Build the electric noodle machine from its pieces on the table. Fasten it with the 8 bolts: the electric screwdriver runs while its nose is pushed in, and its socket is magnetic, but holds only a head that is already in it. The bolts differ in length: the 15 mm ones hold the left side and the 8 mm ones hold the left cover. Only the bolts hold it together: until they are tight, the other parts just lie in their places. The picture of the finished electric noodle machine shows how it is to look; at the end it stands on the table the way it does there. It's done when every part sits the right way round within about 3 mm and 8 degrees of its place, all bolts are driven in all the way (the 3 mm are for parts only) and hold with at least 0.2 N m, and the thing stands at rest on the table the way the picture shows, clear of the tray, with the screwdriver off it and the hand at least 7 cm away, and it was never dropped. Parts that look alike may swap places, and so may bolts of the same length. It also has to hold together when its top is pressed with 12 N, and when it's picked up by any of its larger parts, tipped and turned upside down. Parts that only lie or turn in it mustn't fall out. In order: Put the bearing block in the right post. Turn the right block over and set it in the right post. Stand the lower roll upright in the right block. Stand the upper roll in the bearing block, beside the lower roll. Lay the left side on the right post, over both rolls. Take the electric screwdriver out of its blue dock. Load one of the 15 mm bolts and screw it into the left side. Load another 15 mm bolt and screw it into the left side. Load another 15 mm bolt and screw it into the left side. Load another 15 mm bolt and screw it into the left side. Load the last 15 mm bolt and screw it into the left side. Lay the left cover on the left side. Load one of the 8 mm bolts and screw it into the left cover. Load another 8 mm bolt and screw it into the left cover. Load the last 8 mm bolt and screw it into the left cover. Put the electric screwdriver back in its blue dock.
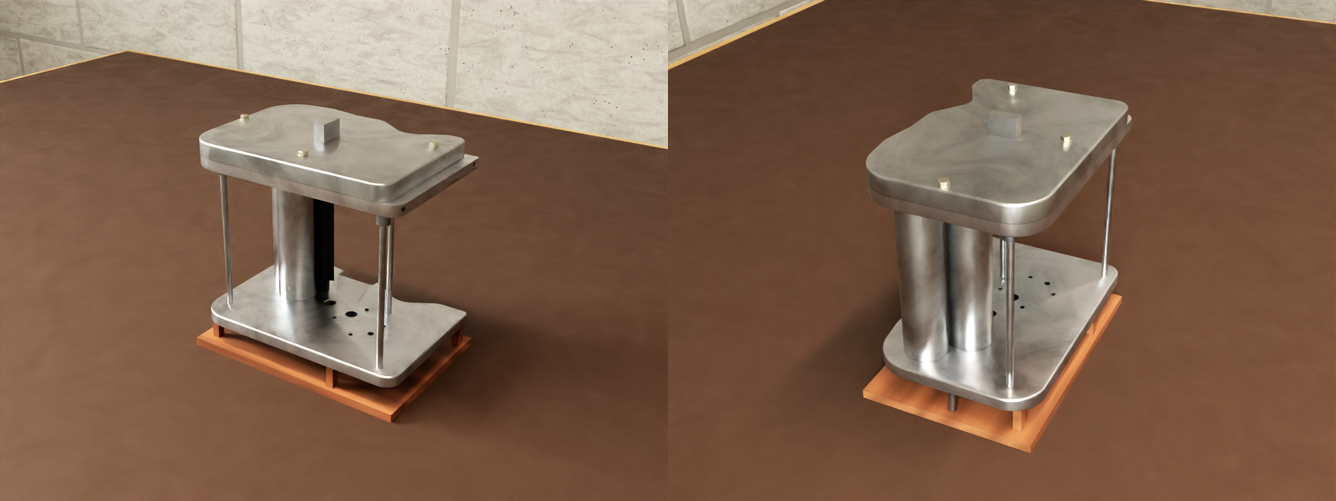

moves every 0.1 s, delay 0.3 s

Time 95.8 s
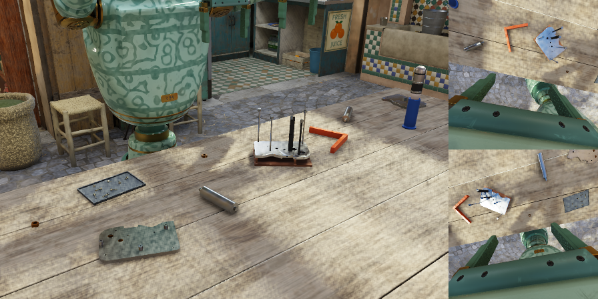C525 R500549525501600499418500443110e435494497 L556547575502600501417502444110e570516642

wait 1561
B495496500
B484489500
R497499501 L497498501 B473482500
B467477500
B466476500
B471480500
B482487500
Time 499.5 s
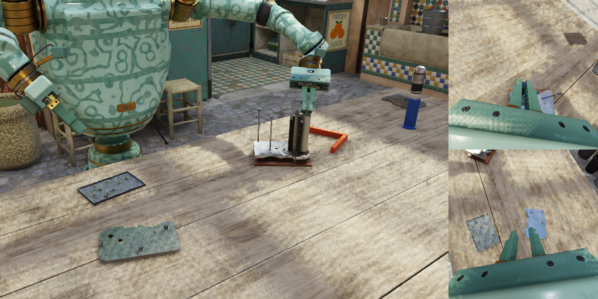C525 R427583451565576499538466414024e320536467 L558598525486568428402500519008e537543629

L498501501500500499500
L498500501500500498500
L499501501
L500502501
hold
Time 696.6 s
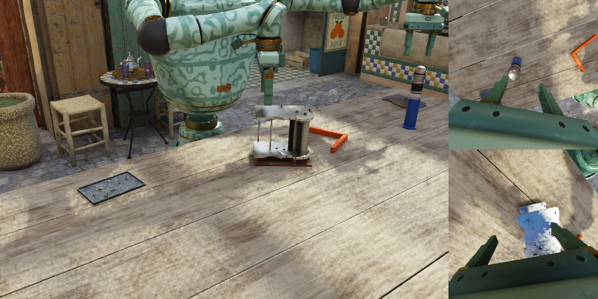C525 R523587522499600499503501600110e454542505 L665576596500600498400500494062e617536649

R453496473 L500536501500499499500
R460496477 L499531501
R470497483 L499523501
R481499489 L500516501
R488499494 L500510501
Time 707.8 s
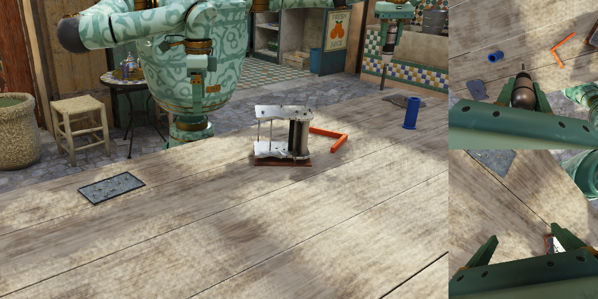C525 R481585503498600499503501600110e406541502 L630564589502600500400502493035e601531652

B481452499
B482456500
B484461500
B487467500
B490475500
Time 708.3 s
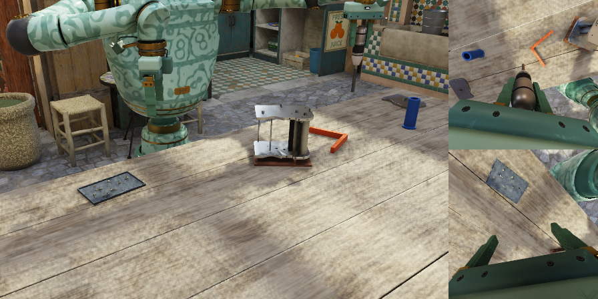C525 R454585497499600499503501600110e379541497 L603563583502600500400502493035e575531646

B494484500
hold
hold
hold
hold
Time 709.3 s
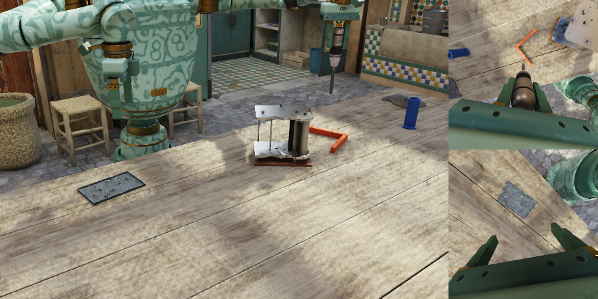C525 R440585494499600499503501600110e368541494 L589564579502600500400502493035e563531644

hold
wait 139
R499500500500500500460
R499501500500504500460
R498504499500509500460
R497508498500518499460
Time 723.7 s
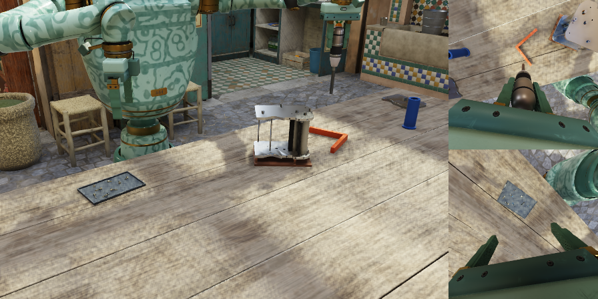C525 R440585494499600499503501600107e368541494 L589564580502600500400502493035e563531644

R496513498500527499460
R496515497501532499479
R497516497501534499500
R497516497500535499500
R496517497500535499500
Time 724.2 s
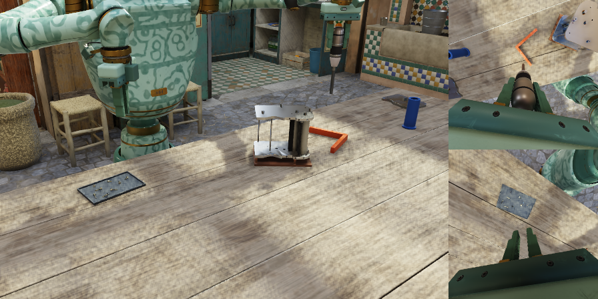C525 R439590492499600500534500594008e365542494 L589564580502600500400502493035e563531644

R496517497501534499500
R497518497501534499500
R497517498501535499500
R497516498501535499500
R496516497501535499500
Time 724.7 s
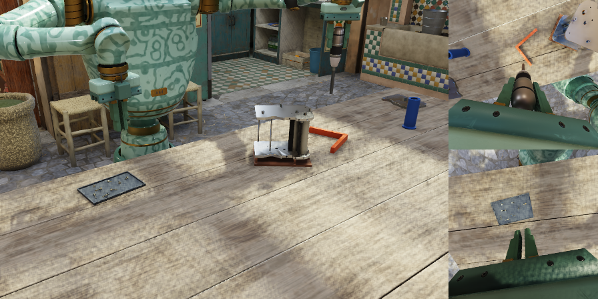C525 R438599490501600502584498555008e363544496 L589564580502600500400502493035e563531644

R496517496501535499500
R496517496502534499500
R496517497502534499500
R496516497502535499500
R496517498502535499500
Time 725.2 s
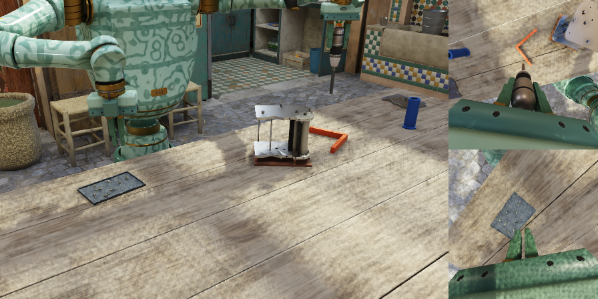C525 R437608487504600502600496493008e361547497 L589564580502600500400502493035e563531644

R496517497502535499500
R496518496502535499500
R496519496502534499500
R496519496503533499500
R496520497503531499500
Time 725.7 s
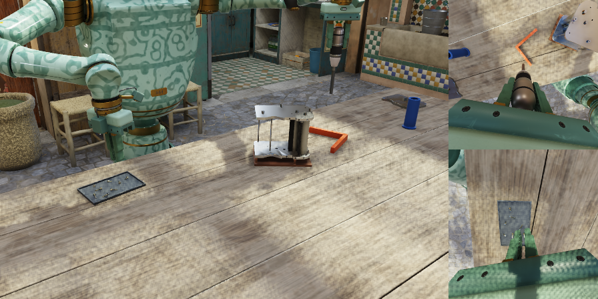C525 R434618484507600503575496434008e359550498 L589564580502600500400502493035e563531644

R497520498502528500500
R498518499502522500500
R498516499501515500500
R498513500500508500500
R499509500
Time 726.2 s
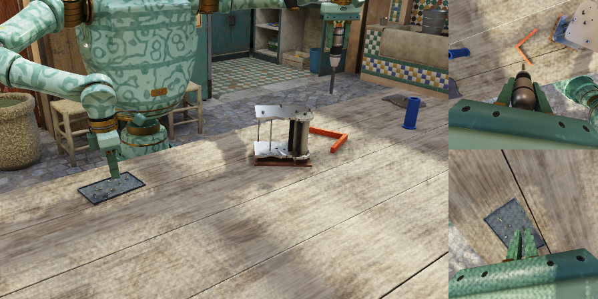C525 R432629482509600502527500404008e360554499 L589564580502600500400502493035e563531644

R499505501
R500503501
hold
hold
hold
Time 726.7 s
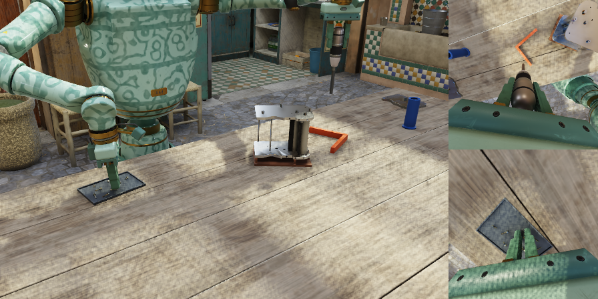C525 R431634482510600502517500401008e360556500 L589564580502600500400502493035e563531644

hold
hold
hold
R499500500
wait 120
R500500501500498499500
R500501501500496499500
R500502502500496499500
R500503502500497500500
R500504501500498500500
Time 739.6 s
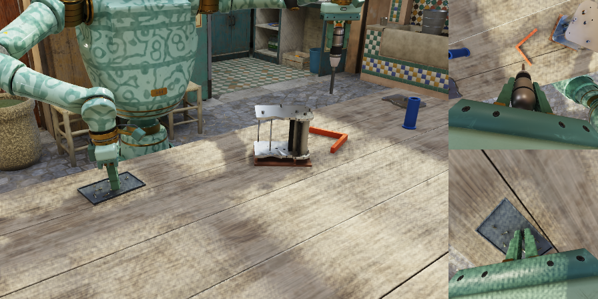C525 R431635482510599502519500402008e360556500 L589564580502600500400502493035e563531644

R499504500
R499502500
hold
R500500500500500500492
hold
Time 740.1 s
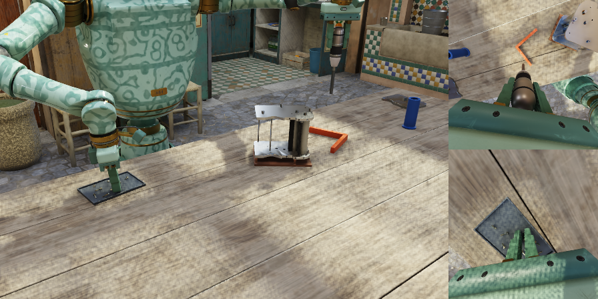C525 R431637482510599503523500403008e360557500 L589564580502600500400502493035e563531644

hold
hold
hold
hold
hold
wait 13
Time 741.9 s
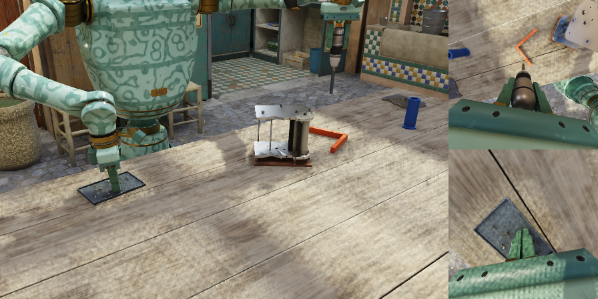C525 R431637482510599503523500403001e360557500 L589564580502600500400502493035e563531644

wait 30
R499494500
R499487500
R505481504502506499500
R513478509505514499500
R520477513509522499500
R525480517511527498500
R527481518512530499500
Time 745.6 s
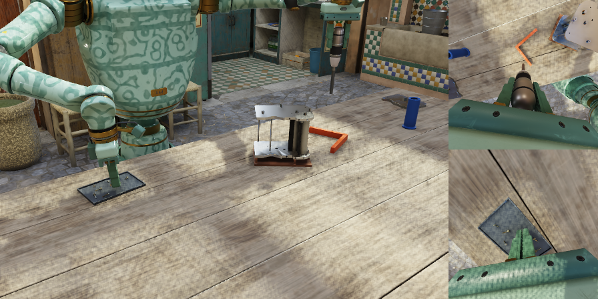C525 R433631483512599504517502401001e360555499 L589564580502600500400502493035e563531644

R527481518513531500500
R527482518514531501500 L495496498499501500500
R527484517514531501500 L488494495498503501500
R527484517514530502500 L474490490496505503500
R527483518515530503500 L461486484493508504500
